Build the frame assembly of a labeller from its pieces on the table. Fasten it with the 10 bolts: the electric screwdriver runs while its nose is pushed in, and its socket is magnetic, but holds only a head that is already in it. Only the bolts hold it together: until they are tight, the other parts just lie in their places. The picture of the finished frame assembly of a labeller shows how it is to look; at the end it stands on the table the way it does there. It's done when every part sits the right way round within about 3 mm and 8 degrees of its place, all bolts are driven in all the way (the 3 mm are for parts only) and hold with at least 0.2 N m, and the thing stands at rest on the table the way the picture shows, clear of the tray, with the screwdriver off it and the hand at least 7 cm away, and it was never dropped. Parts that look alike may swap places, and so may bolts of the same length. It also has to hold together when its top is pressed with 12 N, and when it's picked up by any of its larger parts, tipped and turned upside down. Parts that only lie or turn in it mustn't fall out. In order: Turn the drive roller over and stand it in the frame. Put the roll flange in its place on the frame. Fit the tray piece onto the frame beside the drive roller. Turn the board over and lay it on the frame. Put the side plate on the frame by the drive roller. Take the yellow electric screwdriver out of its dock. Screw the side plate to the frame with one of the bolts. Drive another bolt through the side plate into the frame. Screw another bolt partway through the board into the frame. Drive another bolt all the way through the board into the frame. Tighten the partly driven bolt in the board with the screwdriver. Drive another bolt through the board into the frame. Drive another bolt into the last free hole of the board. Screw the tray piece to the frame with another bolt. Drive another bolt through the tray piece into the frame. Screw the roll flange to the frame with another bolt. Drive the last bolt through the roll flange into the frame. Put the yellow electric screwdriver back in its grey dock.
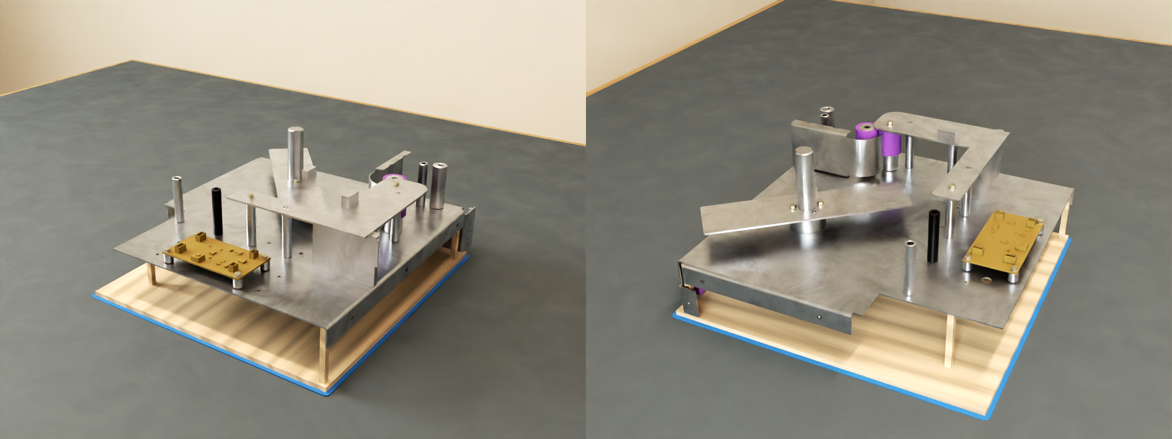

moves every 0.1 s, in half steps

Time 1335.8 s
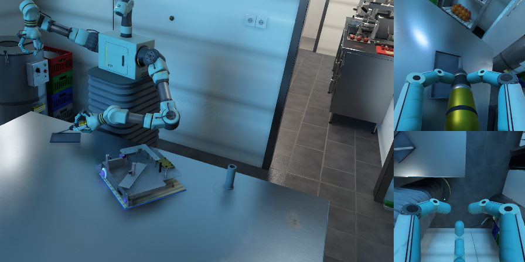C527 R293670762501600500436500577036t500474633i523513633m478513633e278638825 L368740693413547514470426561028t500524632i517492632m480489633e490712688

L497496504456524507500m522518479
L497496504456524507500
L497496504456524507500
L499496503458524506500
L500496504458524506500
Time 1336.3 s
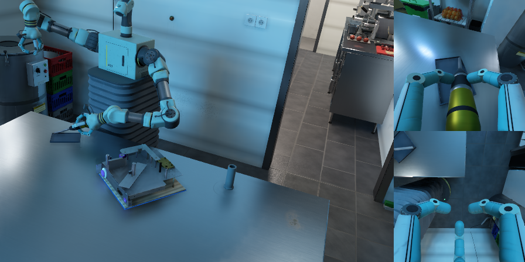C527 R293670762501600500436500577036t500474633i523513633m478513633e278638825 L368739693413547514486448584028t500524632i517491632m479489633e490708686

L500496504457524504500
L500496504457524504500
L500496504457526504500
L500496504458526506500
L500496504458524506500
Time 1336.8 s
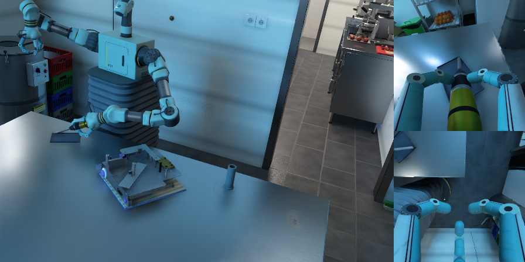C527 R293670762501600500436500577036t500474633i523513633m478513633e278638825 L368739693413547514501474596028t500524632i517491632m479490633e489704683

L500498504458524506500
L500496504456524507500
L500496504456524507500
L500496504457524504500
L498496505457524504500
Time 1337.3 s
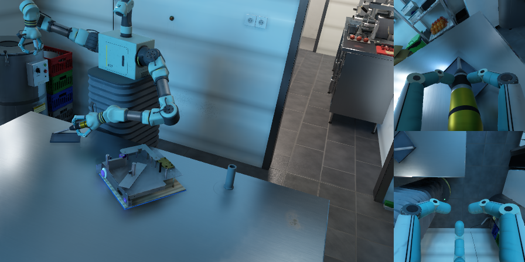C527 R293670762501600500436500577036t500474633i523513633m478513633e278638825 L368739693413548513520508598028t500524632i517492632m479490633e489701681

L500496504462522504500m523516479
L505496504475516504500
L509496504t500480486
L513496502
L514496502t500481486
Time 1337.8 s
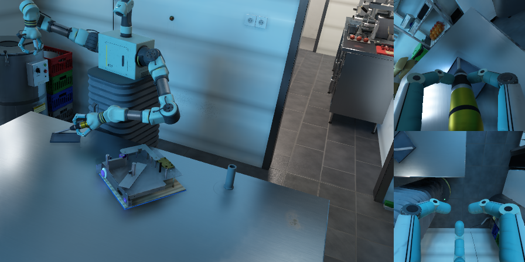C527 R293670762501600500436500577036t500474633i523513633m478513633e278638825 L369739694413548514527523593028t500524632i517492632m479490633e489699679

L514494502
L513492500m523516478
L513488500504498498500m524516478
L512484498510494497500
L512484498527486495500
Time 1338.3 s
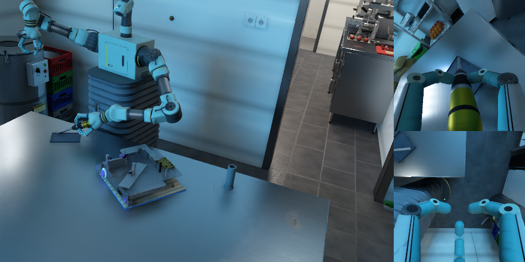C527 R293670762501600500436500577036t500474633i523513633m478513633e278638825 L371738693413548514526521594028t500524632i517492632m479490633e491697679

L510488497544476493500
L509490495557470493500
L511492494563466492500e510510511
L511492494565464491500
L511492494563466492500
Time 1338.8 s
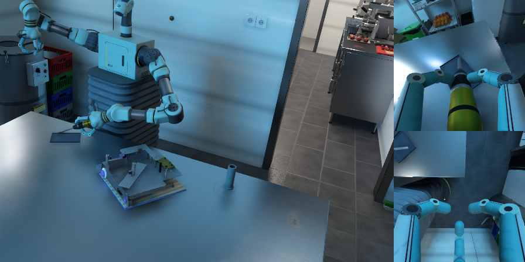C527 R293670762501600500436500577036t500474633i523513633m478513633e278638825 L373737692413548514504477597028t500524632i517492632m479490633e494698681

L510494497554470492500
L508494498540478495500
L504496500523488497500
hold
hold
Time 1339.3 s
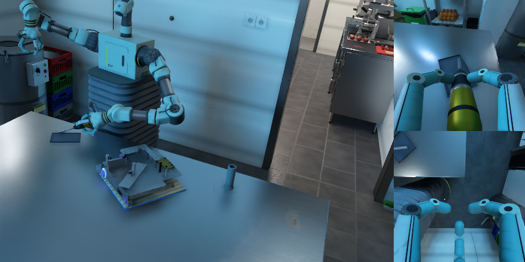C527 R293670762501600500436500577036t500474633i523513633m478513633e278638825 L374736691413547515491456589028t500524632i517492632m479490633e496701683

Li485511490
hold
hold
hold
hold
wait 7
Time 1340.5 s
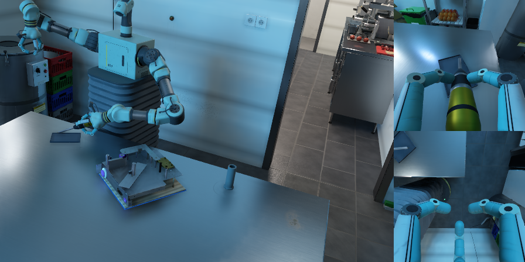C527 R293670762501600500436500577036t500474633i523513633m478513633e278638825 L374736691413547515491456589028t500524632i517492632m480489633e495701683

hold
Li484510489
hold
hold
hold
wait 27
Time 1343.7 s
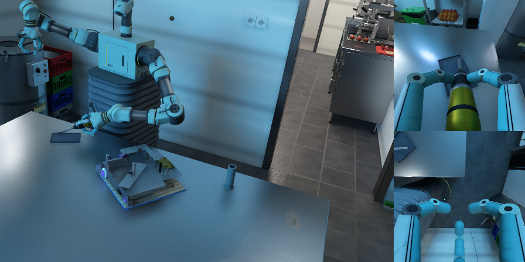C527 R293670762501600500436500577036t500474633i523513633m478513633e278638825 L374736691413547515491456589028t500524632i517492632m480489633e495701683

hold
hold
hold
hold
L498484505499498494500
L493466508497498486500
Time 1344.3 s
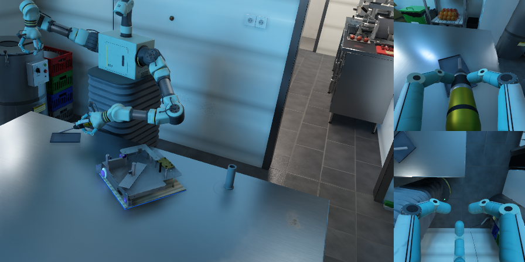C527 R293670762501600500436500577036t500474633i523513633m478513633e278638825 L374735692414548514490456589028t500524632i517492632m480489633e495701683

L489446508496496480500
L489440508495496478500
L492450506496496484500m524516478
L496468505
hold
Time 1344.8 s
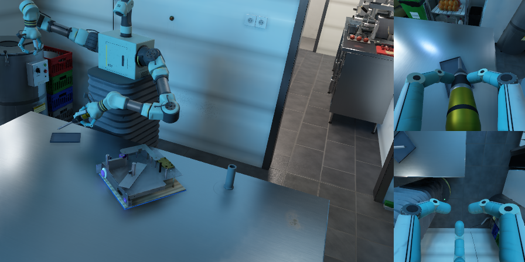C527 R293670762501600500436500577036t500474633i523513633m478513633e278638825 L372727693420558511483460590028t500524632i517492632m480489633e489697678

hold
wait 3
Li484511488
hold
B500506492
B501518477
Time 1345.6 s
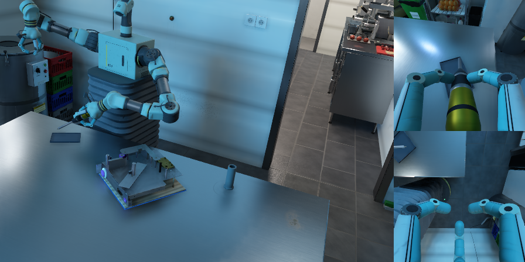C527 R293670763501600500437500578036t500474633i523513633m478513633e279638826 L371727693420559512484460590028t500524632i517492632m480489633e489697677

B502528465
B502528465
L509498495500500500500 B501518477
hold
hold
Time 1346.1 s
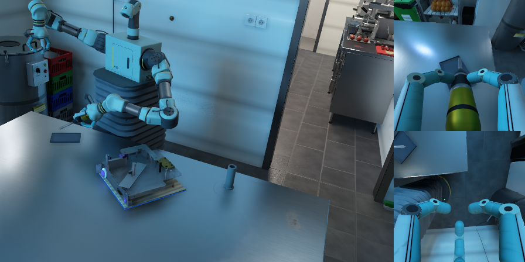C527 R302669767500600501444499583036t500474633i523513633m478513633e291638832 L373727690421558519492459591028t500524632i518492632m480489633e487696665

L490494512
hold
hold
hold
hold
